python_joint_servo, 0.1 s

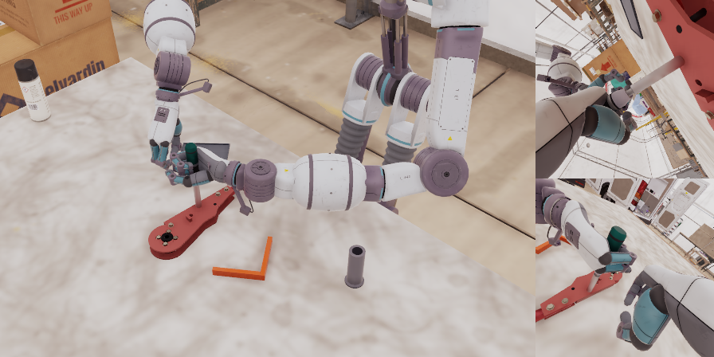R joints 66 62 -79 113 43 -46 39, 617 -229 883, 0 0 -100, 91 42 0, 5, tips 24 40 133, 27 76 135, 9 55 93. L joints 36 21 -48 92 -57 20 2, 697 -146 944, 88 -48 3, 48 88 -6, 0, tips 47 -77 128, 30 -52 80, 8 -50 80. Torso joints 547. Base. Camera 1337 900 1970, -52 -54 -66, -70 71 -3
right.servo_j([1.154, 1.078, -1.386, 1.975, 0.756, -0.806, 0.685])
right.gripper.move(0.005)
right.move_thumb(0.024, 0.040, 0.133)
right.move_index(0.027, 0.076, 0.135)
right.move_middle(0.009, 0.055, 0.093)
left.servo_j([0.631, 0.375, -0.840, 1.608, -0.997, 0.354, 0.039])
left.gripper.move(0.000)
left.move_thumb(0.047, -0.077, 0.128)
left.move_index(0.030, -0.052, 0.080)
left.move_middle(0.008, -0.050, 0.080)
torso.move(0.547)
base.move(0.000, 0.000, 0.000)

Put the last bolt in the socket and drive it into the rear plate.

right.servo_j([1.155, 1.078, -1.386, 1.974, 0.757, -0.806, 0.684])
right.move_index(0.027, 0.076, 0.136)
left.servo_j([0.615, 0.360, -0.817, 1.600, -0.992, 0.375, 0.003])
left.move_thumb(0.046, -0.080, 0.126)
left.move_index(0.032, -0.059, 0.073)
left.move_middle(0.008, -0.051, 0.079)
